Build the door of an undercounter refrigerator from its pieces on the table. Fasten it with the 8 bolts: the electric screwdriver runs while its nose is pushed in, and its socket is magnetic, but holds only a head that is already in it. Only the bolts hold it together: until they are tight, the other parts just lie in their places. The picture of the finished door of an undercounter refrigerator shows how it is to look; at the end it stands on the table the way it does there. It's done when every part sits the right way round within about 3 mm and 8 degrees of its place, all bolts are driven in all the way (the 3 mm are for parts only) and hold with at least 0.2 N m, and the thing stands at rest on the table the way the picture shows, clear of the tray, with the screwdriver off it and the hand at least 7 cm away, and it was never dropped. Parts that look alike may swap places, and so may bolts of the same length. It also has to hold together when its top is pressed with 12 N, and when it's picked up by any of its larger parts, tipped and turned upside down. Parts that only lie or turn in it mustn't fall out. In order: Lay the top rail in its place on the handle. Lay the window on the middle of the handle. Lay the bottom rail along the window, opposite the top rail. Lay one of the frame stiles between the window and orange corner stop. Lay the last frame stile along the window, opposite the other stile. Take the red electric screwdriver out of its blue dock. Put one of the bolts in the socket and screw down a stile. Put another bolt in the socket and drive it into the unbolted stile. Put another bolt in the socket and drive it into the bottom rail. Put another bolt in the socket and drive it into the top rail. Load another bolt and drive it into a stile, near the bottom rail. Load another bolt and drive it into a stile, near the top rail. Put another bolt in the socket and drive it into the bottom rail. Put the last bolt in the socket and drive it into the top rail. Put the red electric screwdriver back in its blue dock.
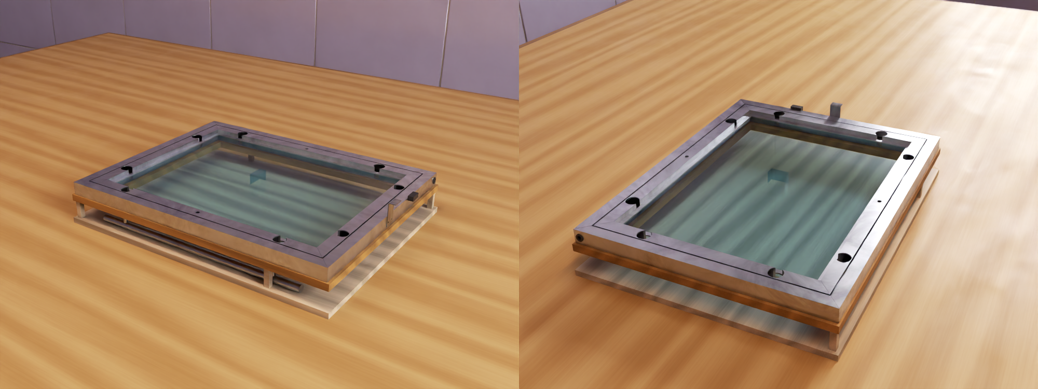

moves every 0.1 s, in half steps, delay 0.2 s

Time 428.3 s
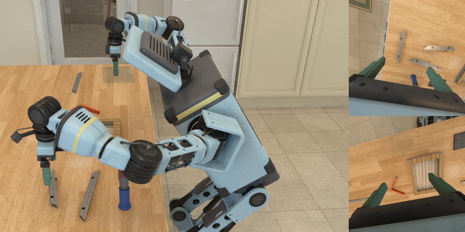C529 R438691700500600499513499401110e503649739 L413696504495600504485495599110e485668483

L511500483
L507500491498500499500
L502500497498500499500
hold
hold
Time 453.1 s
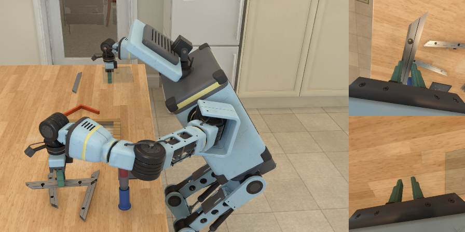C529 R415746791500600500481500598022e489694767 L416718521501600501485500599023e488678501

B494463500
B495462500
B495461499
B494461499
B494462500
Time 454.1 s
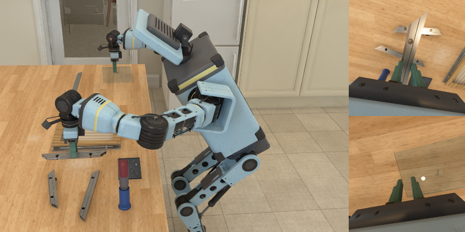C529 R417746833500600500481500598022e490694808 L417718563501600500485500599023e489678542

B496473499
B496475499
B497478500
B497481500
B498485500
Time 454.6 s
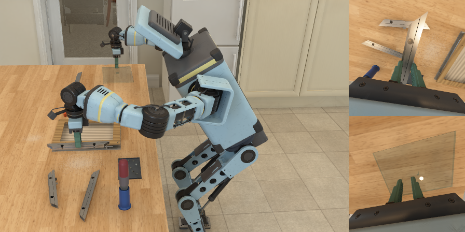C529 R418746849500600500482500598022e491694825 L417718579501600500485500599023e489678558

B498488500
B499492500
B499496500
hold
hold
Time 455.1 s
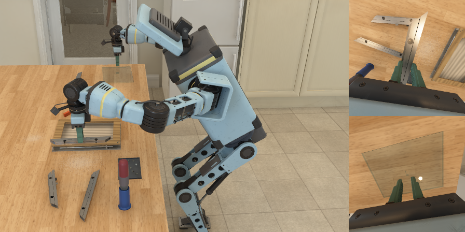C529 R418746857500600500482500598022e491694833 L417718587501600500485500599023e490678566

hold
hold
hold
hold
hold
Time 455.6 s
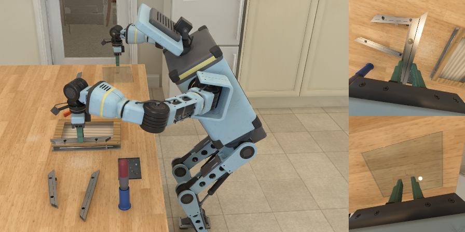C529 R418746857500600500481500598022e491694833 L418718587501600500485500599023e490678566

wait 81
R500506500
R497516500
R496528499
R494536498
R497540498502500501500
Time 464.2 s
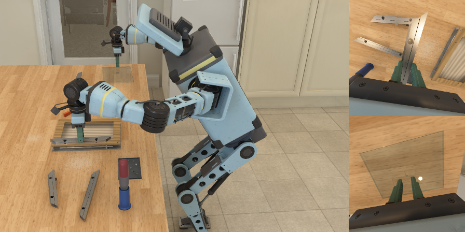C529 R418749857500600500481500598022e491695833 L418718587501600500485500599023e490678566

R497542498
R498536499
R500530500
R500520500
R500512500
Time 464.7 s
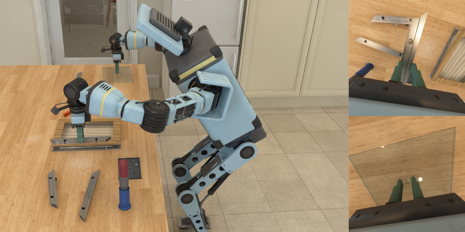C529 R417759856499600501481499598022e490698832 L418718587501600500485500599023e490678566

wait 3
R500500500
hold
R500500500500500500477
hold
hold
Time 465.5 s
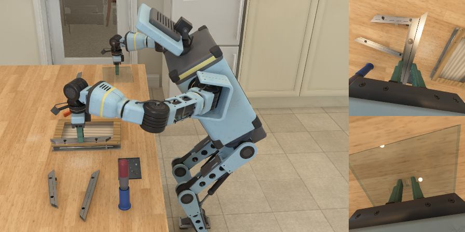C529 R417761856499600500482499598022e490699832 L418718587501600500485500599023e490678566

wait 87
R500498500
R500494500
R500486500
R500472500
R500454497
R501438493500498500500
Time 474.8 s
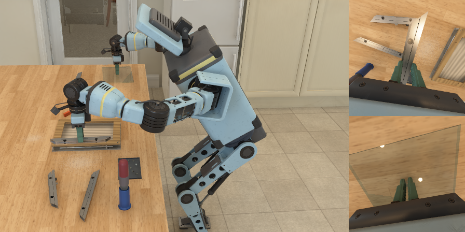C529 R417761856500600500481500598007e490698832 L417718588501600500485500599023e490678566

R499436482500496500500
R499440466500492500500
R499448449500488500500
R500454432499484502500
R499460416499482502500
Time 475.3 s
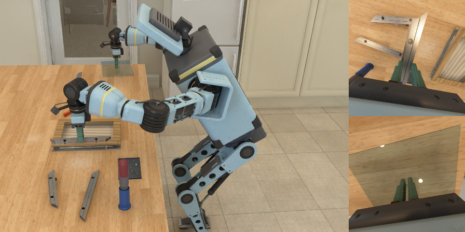C529 R417748852500600501478499598007e492695833 L417718588501600500485500599023e490678566

R497464406500478500500
R493468401500478500500
R491468397500478500500
R493470395498476499500
R494474397498476499500e471500485
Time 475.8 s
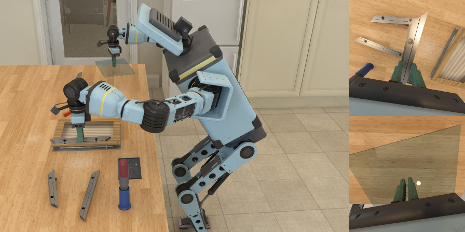C529 R416739830499600501461499592007e493694833 L417718588501600500485500599023e490678566

R494478397500476500500
R497482394500476500500
R496488391498476499500
R495492392499478502500
R494494394499478502500e453506469
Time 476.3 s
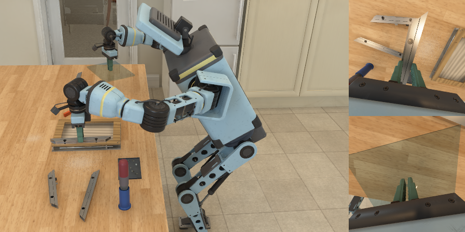C529 R414734802500600501442499581007e485695829 L417718588501600500485500599023e490677566

R495494395500476500500
R497492396500476500500
R498492395500476500500
R497494396498476499500e448496449
R494492397498476499500e451484446
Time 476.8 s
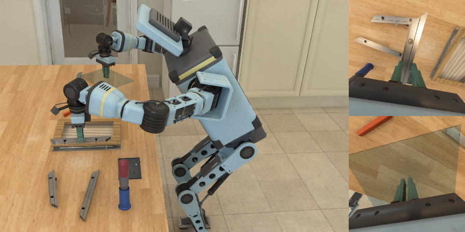C529 R413733773499600501425499567007e471698820 L417718587501600500485500599023e490678566

R493490398500478500500
R494492397500478500500e451480439
R497496396500476500500
R497492396499476502500e457488428
R497494396499476502500
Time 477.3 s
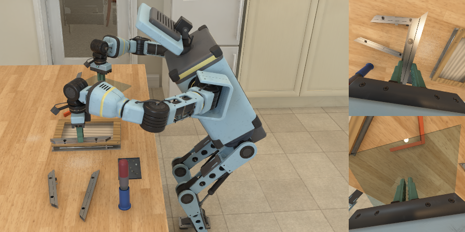C529 R411733745500600500413500549007e457695804 L417719587501600500485500599023e490678566

R497500399500478500500
R500504399500478500500
R497502396499476502500
R495504395500476500500
R493508395500478500500
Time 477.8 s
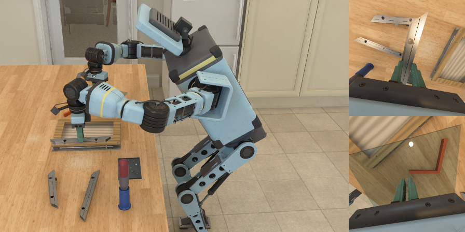C529 R410734716500600500404500528007e447694783 L417718587501600500485500599023e490678566

R491512397499478502500
R492514400499478502500
R496514404500478500500
R500514406500478500500
R499514416499482502500
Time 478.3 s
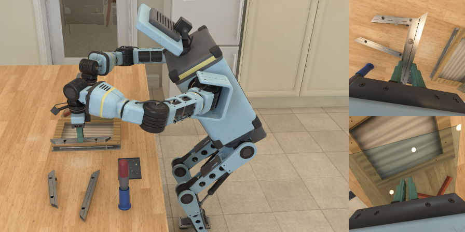C529 R408739688500600500400500506007e443695756 L417718587501600500485500599023e490678566

R497516432499486502500
R496520454500490500500
R496526472500492500500
R498526486
R498522496
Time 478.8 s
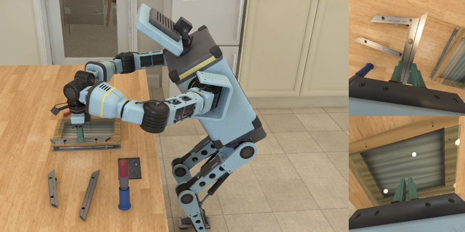C529 R407745667500600500401500490007e446695734 L417718587501600500485500599023e490678566

R500514500
R502508501
R502502501
hold
hold
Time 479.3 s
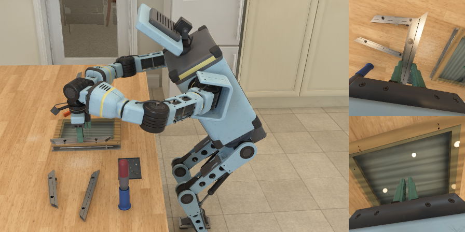C529 R407751666500600500401500488007e447698732 L417718587501600500485500599023e490678566

hold
hold
hold
hold
hold
hold
R500494500
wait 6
R500494500499500502500
R500496500
R502498501
R502498501
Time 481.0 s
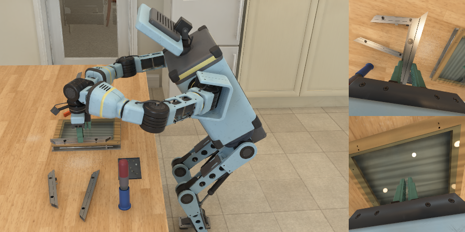C529 R407752666500600500401500488007e447698732 L417718587501600500485500599023e490678566

R500500500
R500504500
R503504500
R500494500
hold
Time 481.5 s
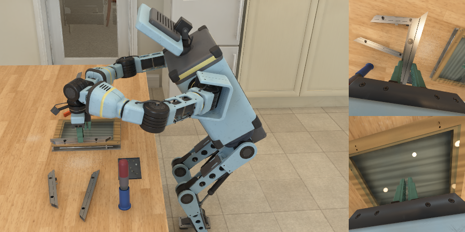C529 R407753666500600499401500488007e447699732 L417718587501600500485500599023e490678566

hold
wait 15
R503494500
R503492500
R501490498
hold
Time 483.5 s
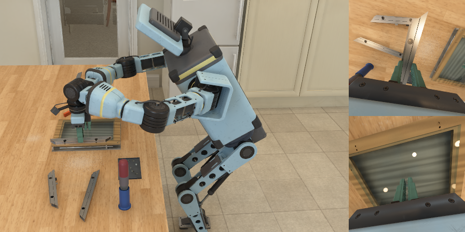C529 R407753666500600499401500488007e447699732 L417718587501600500485500599023e490678566

R500494500
R502500501
R502504501
hold
R500494500
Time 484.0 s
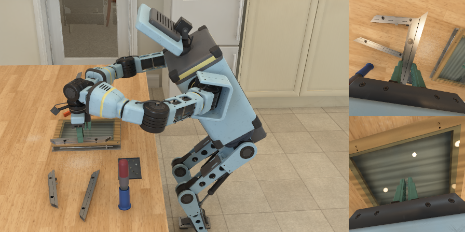C529 R407753666500600499401500488007e447699732 L417718587501600500485500599023e490678566

hold
hold
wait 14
R502500501500500500518
hold
hold
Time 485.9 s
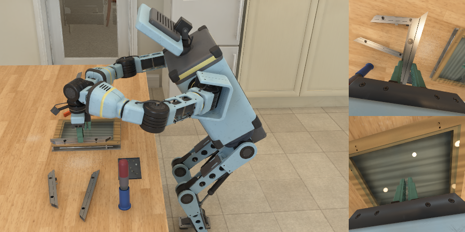C529 R407753666500600499401500488007e447699732 L417718587501600500485500599023e490678566

R500502500
R500500500
R500494500
R500486500
R500474500
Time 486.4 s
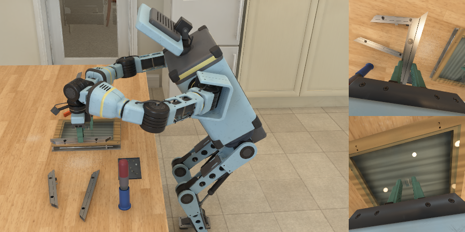C529 R407753666500600499401500488025e447699732 L418718587501600500485500599023e490678566

R501462498
R501454498
R501456498
R500466500
R502480501
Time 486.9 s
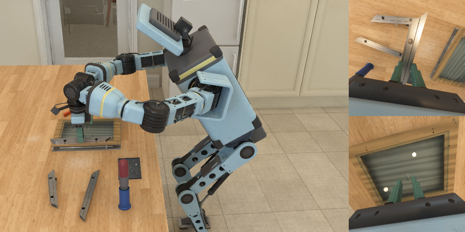C529 R407743665500600499401499488025e446695732 L418718587501600500485500599023e490678566

R502490501
hold
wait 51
B504497500
B514489500
R496502502 B525481501
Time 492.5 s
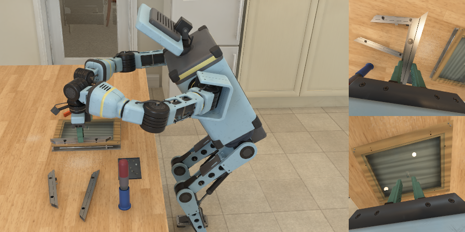C529 R407740666500600499401500488025e446692732 L418718587501600500485500599023e490678566

B532476501
B532476501
B526480501
B515489501
hold
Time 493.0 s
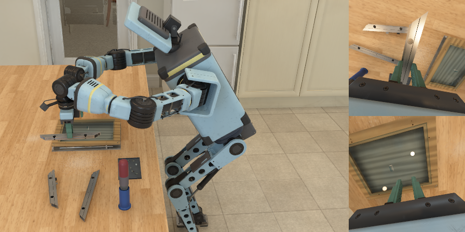C529 R393740674500600499401500488025e432692740 L403719596501600500485500599023e476678574

hold
hold
hold
hold
hold
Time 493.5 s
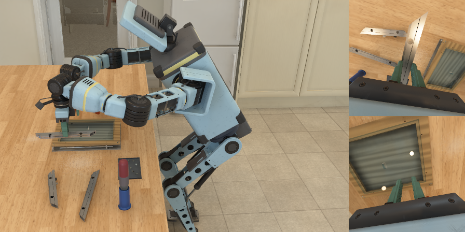C529 R390739675500600499401499488025e428692742 L401718597500600501484499599023e473678576

hold
hold
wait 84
R500500503 L499500502500498500500
R499498512 L495500509500494500500
R496496525 L491500521500488500500
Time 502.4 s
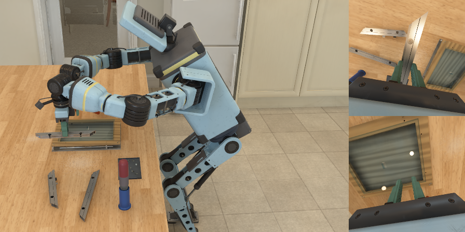C529 R389740675500600499401500488025e428692742 L400718597501600500484500599023e473678576

R491492541 L486502535500478500500
R486490557 L479506547500468500500
R481488576 L471510564500458500500
R480488591500502500508 L464514576500450500500
R478488597 L459516582500444500500
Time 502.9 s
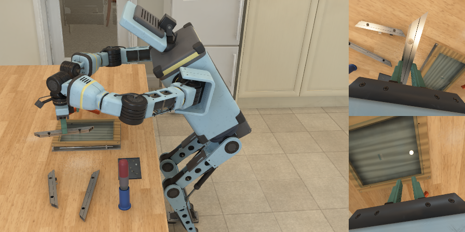C529 R388738684499600499401499488025e426692751 L397719604501600501468500595023e468678580

R478488600500500500514 L458520584500442500500
R479490602 L461524583500442500500
R479494602 L461528583500444500500
R477496601501502498500 L459532585499444502500
R477498601 L458538586499442502500
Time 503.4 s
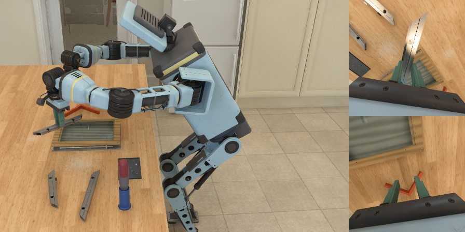C529 R382735710499600499401499488039e425692774 L386724626501600501425500567023e455679594

R476500603 L459542585500444500500
R477500604 L460542581502446501500
R479498602 L465544574502450501500
R478500600 L471546564499456502500
R477502598500502500500 L478546551499464502500
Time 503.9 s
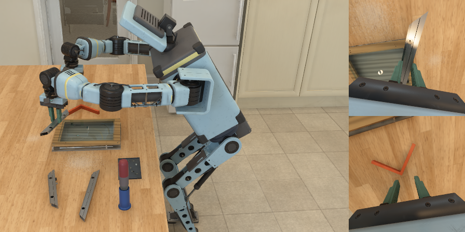C529 R376734738499600499401499489039e429692794 L375734649500600501402500520023e444683615

R475502600 L483544538500474500500
R477504601 L493540522500486500500
R480508604 L501534511500492500500
R481512602 L503526502
R481518599 L504522501
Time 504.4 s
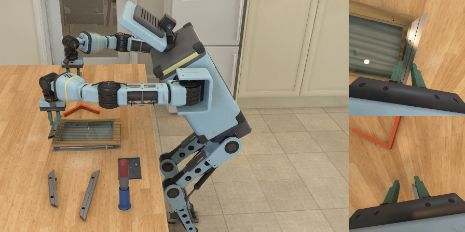C529 R370735766499600499401499490039e434692807 L370747662500600500401500490023e440690631

R478528600500502500500 L504514501
R479532598 L503508500
R484530592
R485526582
R486524567
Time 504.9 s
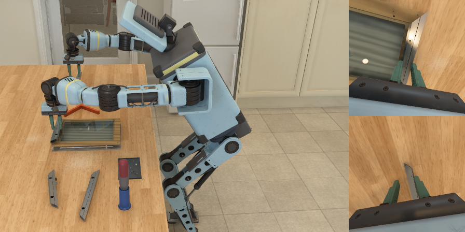C529 R364741793500600499400500491039e439693814 L371752662500600500401500488023e441692630

R488518551
R493512535
R497506520
hold
hold
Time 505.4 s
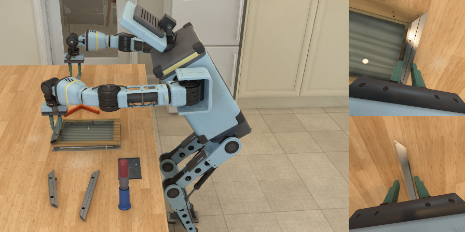C529 R361746810500600499400499491039e439694814 L371752662500600500401500488023e441692630

hold
hold
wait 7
L504500501
L509502502
L509504502503500500500
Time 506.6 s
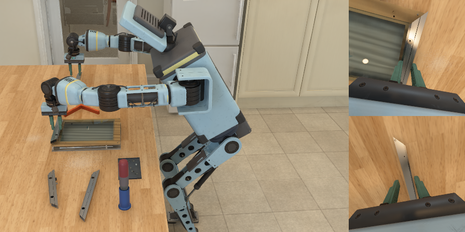C529 R361747811499600499400499491039e439694814 L371752662500600500401500488023e441692630

L504504501
L503506500
L503508500
L501510498
hold
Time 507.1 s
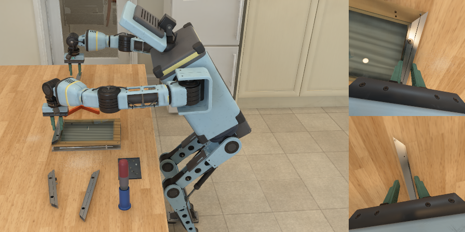C529 R361747811499600499400499491039e439694814 L372753662500600501401500488023e441693627

hold
hold
hold
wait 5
L501508498498500499515
L501508498498500499511
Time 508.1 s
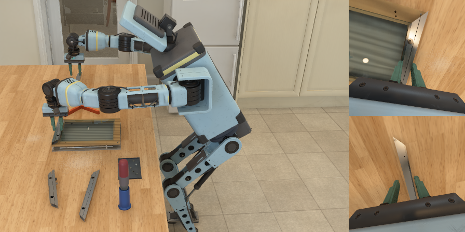C529 R361747811499600499400499491039e439694814 L372753662500600501401500488023e441693627

hold
hold
L499502502
L499498502
L500490503
L502476501
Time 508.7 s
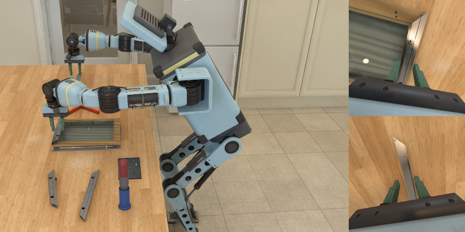C529 R361747811499600499400499491039e439694814 L373753662501600501401501488034e441693628

L502464501
L500458500
L499456502
L499466502
L499478502
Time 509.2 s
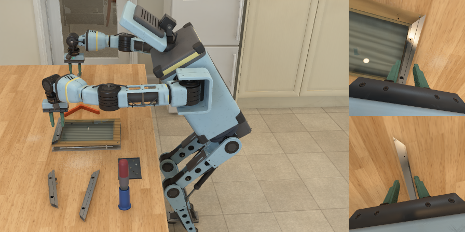C529 R361747811499600499400499491039e439694814 L373747662500600501401501488034e441690627

hold
hold
L500500500
hold
hold
hold
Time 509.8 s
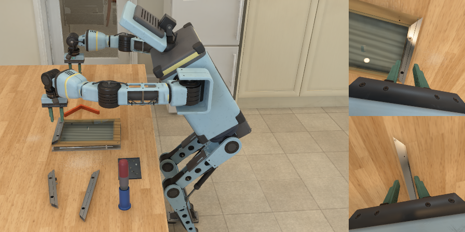C529 R361747811499600499400499491039e439694814 L373741663501600501401501488034e441687627

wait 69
L500500497
L501500493502506501500e502492491
L502500484502514501500
L507498468500526500500
L511500450500540500504
L514498430500556500500
L518498415500570500500
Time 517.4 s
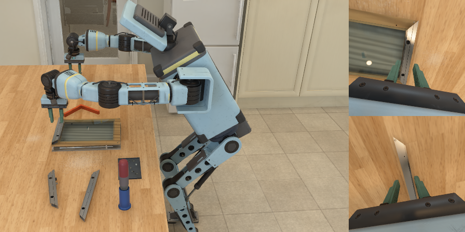C529 R361747811499600499400499491039e439694813 L373741659500600501400500499034e442686624

L518498405500578500500
L519500401500582500500
L520500399500584500500
L521500398500586500505
L523500396500586500500
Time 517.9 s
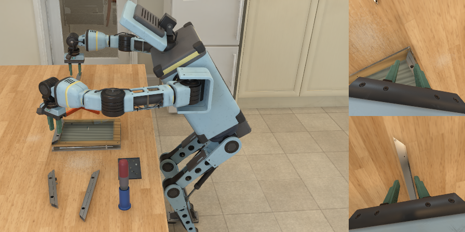C529 R361747811499600499400499491039e439694813 L378741636501600501420500560038e448686605

L525502396500586500500
L525502396502586501497
L524500394502586501500
L521502398499584502500
L519508401499584502500
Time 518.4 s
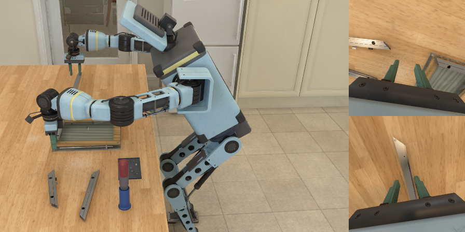C529 R361747811499600499400499491039e439694813 L384741608501600501488499599040e459687589

L519516401500584500500
L521520402500582500500
L520524406499578502500
L519528414499574502500
L516528427500564500500
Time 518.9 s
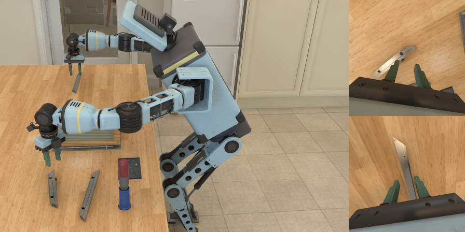C529 R361747811499600499400499491039e439694813 L390744580501600501562499578040e466688581

L511524440500550500500
L506518459499536502500
L504510475497524500500
L503504487
L501502496500504500500
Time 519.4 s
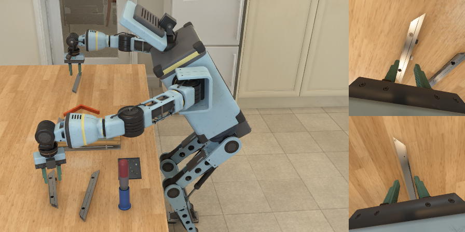C529 R361747811499600499400499491039e439694813 L394751562500600501593499536040e468692580

L500500500
hold
hold
hold
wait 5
L500502500
